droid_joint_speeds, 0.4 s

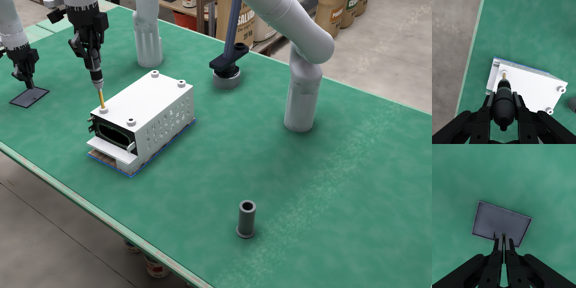R joints -13 38 11 105 -11 38 -27, 483 -485 60, 0 1 -100, -85 -53 0, 2. L joints 28 46 -39 45 27 95 15, 505 -67 303, 1 0 -100, -94 -34 -1, 29. Camera 1077 749 826, -61 -45 -65, -60 80 1

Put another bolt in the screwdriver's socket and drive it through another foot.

[-0.39, -0.14, -0.38, -0.12, -0.05, 0.39, 0.73, 1.00, 0.08, -0.03, 0.02, -0.24, -0.01, 0.24, 0.04, 1.00]
